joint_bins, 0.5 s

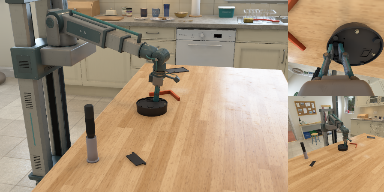R joints 14 77 77 77 6 -86 -22, 601 -113 53, -13 13 -98, 12 -98 -15, 14. Torso joints 685. Base. Camera 954 -1681 674, -24 90 -36, 97 25 -2

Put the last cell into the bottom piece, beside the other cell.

129 128 128 128 130 128 127 77 128 128 128 128
